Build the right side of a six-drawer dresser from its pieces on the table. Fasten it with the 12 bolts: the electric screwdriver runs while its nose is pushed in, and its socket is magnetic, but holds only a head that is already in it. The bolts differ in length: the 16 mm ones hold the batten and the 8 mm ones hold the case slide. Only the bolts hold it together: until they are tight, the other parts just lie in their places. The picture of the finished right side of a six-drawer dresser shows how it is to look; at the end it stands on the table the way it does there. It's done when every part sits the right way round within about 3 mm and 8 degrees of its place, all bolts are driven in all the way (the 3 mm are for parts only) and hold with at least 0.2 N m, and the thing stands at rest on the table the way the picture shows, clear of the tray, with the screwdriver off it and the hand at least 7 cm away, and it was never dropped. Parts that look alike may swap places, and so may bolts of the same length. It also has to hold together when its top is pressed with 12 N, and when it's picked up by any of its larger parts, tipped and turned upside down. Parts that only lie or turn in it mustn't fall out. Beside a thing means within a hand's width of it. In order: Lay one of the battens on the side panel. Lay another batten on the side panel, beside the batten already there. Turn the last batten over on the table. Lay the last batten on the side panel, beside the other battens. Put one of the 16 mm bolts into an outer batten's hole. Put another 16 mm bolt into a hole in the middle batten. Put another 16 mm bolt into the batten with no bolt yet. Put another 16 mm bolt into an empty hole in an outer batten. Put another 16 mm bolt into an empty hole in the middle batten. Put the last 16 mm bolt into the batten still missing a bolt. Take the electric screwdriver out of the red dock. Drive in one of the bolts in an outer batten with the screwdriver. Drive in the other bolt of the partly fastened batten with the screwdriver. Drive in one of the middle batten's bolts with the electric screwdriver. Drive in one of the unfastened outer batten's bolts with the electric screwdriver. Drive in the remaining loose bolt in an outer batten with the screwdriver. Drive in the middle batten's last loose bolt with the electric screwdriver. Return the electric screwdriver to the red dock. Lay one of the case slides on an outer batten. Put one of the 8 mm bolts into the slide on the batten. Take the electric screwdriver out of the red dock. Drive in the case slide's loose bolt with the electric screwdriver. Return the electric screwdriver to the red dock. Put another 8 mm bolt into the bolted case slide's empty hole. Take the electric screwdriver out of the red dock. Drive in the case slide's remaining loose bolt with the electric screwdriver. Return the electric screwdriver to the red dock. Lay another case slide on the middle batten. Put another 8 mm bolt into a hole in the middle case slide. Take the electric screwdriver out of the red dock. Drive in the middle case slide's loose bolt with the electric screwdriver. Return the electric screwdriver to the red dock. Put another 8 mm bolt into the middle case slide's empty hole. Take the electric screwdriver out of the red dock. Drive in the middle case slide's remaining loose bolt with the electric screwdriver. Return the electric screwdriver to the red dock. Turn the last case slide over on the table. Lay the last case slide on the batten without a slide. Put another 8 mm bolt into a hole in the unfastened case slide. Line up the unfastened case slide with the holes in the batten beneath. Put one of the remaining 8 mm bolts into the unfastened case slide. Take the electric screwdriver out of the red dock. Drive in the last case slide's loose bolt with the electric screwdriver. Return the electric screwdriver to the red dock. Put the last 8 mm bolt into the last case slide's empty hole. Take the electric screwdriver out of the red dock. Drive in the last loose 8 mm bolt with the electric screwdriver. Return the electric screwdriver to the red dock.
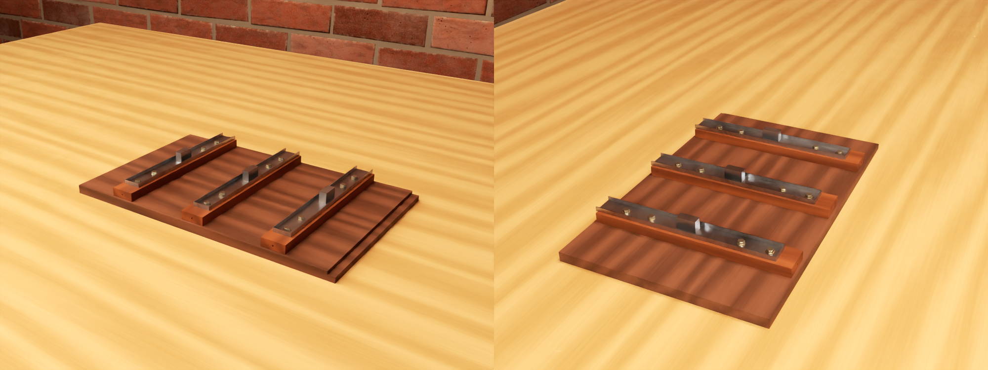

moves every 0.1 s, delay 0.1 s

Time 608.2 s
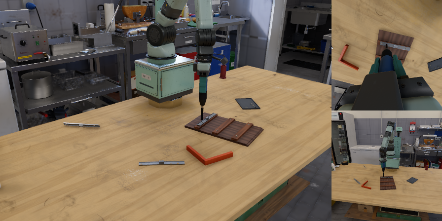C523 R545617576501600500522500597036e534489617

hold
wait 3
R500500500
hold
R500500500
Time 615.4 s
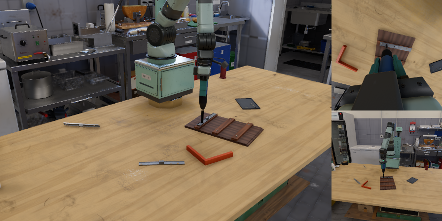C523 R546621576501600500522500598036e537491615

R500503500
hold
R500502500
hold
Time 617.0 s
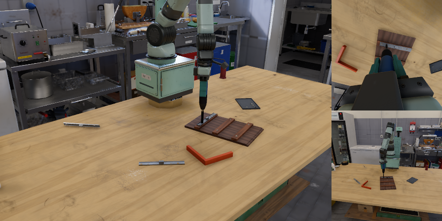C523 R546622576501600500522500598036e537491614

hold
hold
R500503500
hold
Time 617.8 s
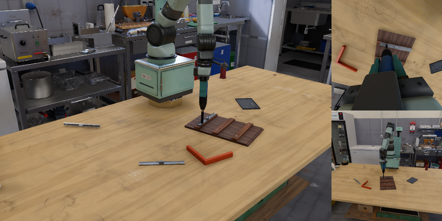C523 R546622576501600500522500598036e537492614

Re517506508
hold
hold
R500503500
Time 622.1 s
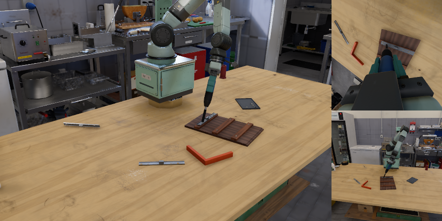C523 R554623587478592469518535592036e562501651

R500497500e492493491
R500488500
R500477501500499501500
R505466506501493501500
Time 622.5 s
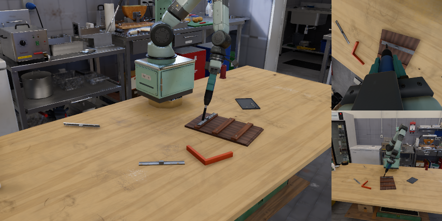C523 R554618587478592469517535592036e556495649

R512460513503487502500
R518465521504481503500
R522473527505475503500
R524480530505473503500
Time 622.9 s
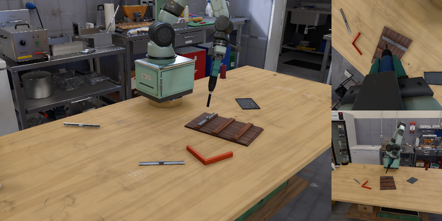C523 R561603596483593469490530595036e540485656

R526485531505472503500e473487498
R525490532505472504500e478490490
R524492533505472504500e483493490
R523494533504472503500
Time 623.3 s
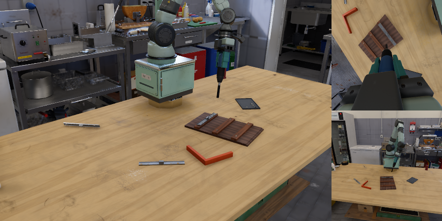C523 R572598610491595470450522584036e531481654

R522496533504473503500e494498497
R523498534504472504500
R522498534504473504500
R522498536504473504500e502501499
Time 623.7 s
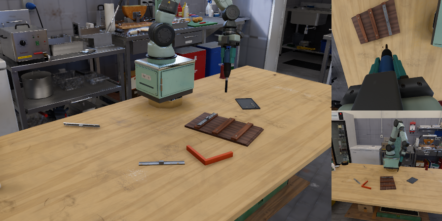C523 R582597624497596473419514557036e530481654

R523498537504473503500
R523499536503474503500
R524500539503473503500
R522500540503473504500
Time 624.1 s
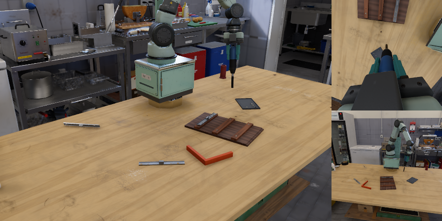C523 R590597639502597477404508525036e531481655

R521500543503474503500
R519499545502475503500
R519498545502475503500
R519499545502475503500
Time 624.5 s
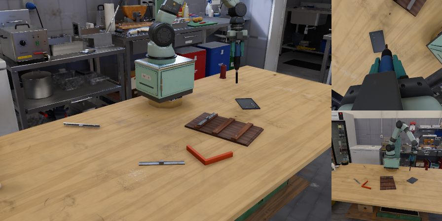C523 R600597660505598483402502482036e538485659

R518499547502475503500
R514498547502476502500
R511497548502477502500
R510498548502477503500
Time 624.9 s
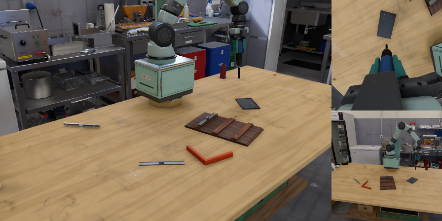C523 R607597681506599487415499447036e543488664

R510499550502477503500
R508500549502478502500
R506501548501479502500
R505501549501479502500
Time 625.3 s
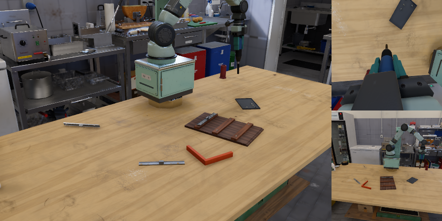C523 R610597702506599492437497422036e550494670

R504501550502479502500
R502501552502479502500
R500501552501479502500
R498500552501480502500
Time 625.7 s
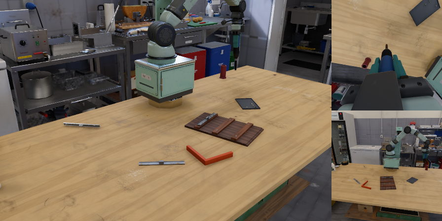C523 R611598725504600495465497406036e555501679

R496499552502481502500
R495499551502481501500
R494499549501481501500
R491500550501482502500
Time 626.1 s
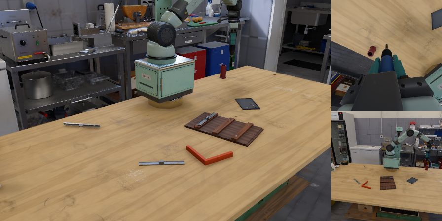C523 R609598747503600497494498400036e559510689

R490502549501483502500
R491503542501485501500
R493504534502488501500
R495507522501493501500
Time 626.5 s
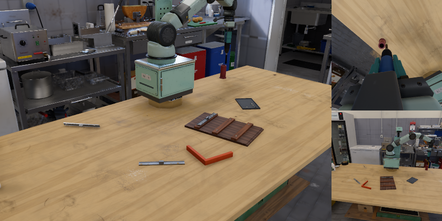C523 R605600765501600499516499401036e560521700

R497509511500496500500
R499505504
hold
hold
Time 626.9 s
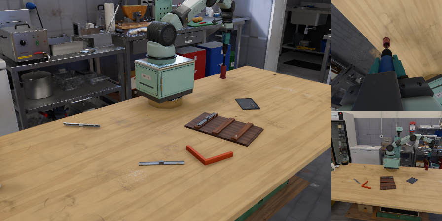C523 R604602768501600499520499402036e560524703

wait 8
R499501500
R499507500501500500500
R499515499
R499521499
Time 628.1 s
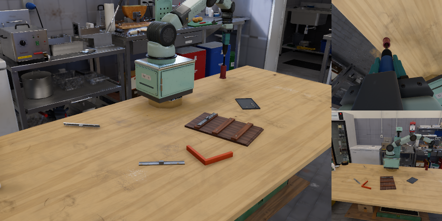C523 R604605768501600500520500402036e560525702

R499526500
R501526500
R502524499
R501520499
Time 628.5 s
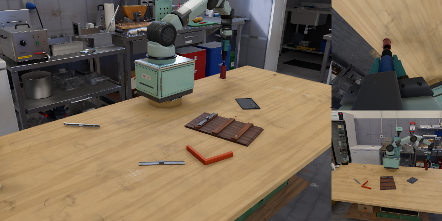C523 R604616768501600500520500402036e562530704

R500517499
R500512500
R500508500
R500503500
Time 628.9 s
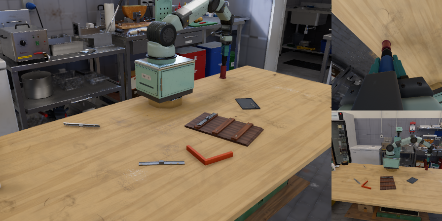C523 R604623768500600500520500402036e563533705

R500500500
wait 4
R500500500
hold
R500501500
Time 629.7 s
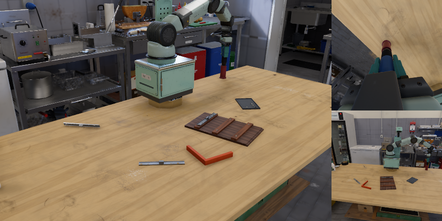C523 R604624768500600500520500402036e563533705

hold
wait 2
R501500499
hold
hold
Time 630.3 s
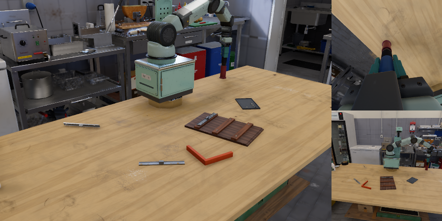C523 R604625768500600501520501402036e563533705

hold
hold
Re496499504
R500501499500500500520
hold
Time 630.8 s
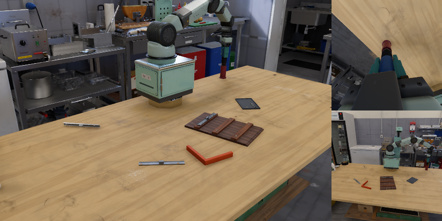C523 R604625768500600501520501402036e563533705

R500501500
hold
hold
hold
hold
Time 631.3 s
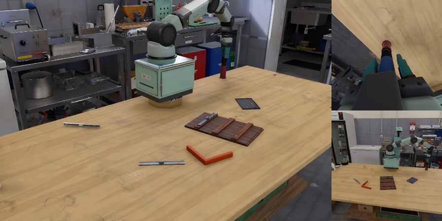C523 R604625768500600501520501402056e563533705

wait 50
R500493500
R501482500
R501469500
R501458499
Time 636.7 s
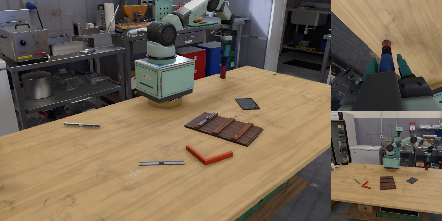C523 R604618768500600501520501402056e562529704

R503453490
R505458477499501500474
R508467464
R508479455
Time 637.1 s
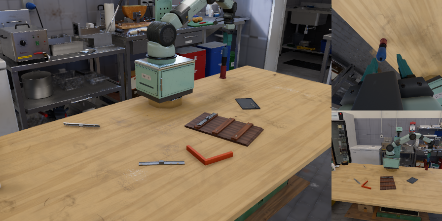C523 R606600759501600500519500402054e559517696

R509487449
R509489447
R509490446500501500500
R508492448
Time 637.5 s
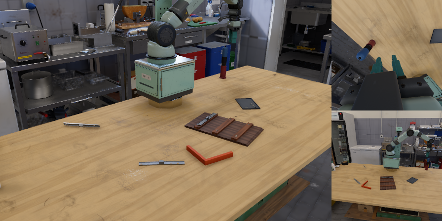C523 R610595736501600501519500402030e558505681

R507495449
R505497449
R503499448500501500500
R501500447
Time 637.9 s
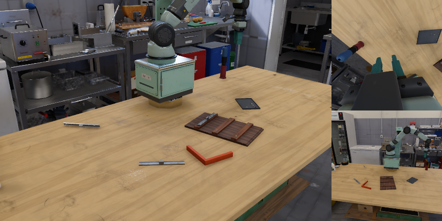C523 R613593714501600501518501402030e555497668

R498500448
R494499446499501501500
R492500445
R493501447500501500500
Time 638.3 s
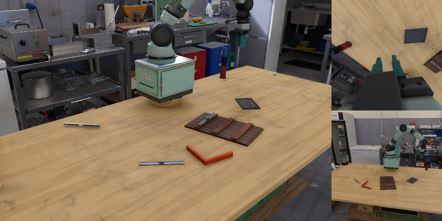C523 R611593691500600500517500401030e550491656

R492501447
R491500447
R490499448499501500500
R488499450
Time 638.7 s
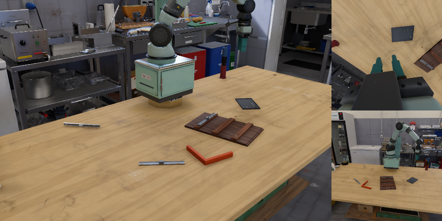C523 R607593668500600500515500401030e543487647

R486500450500501500500
R486501449500501500500
R486500449
R486498449499501500500
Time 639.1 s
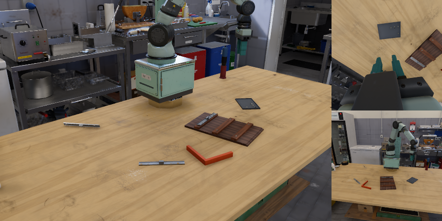C523 R601593645501600500514500401030e537484639

R484498449
R483500447500501500500
R481502449500501500500
R480502450
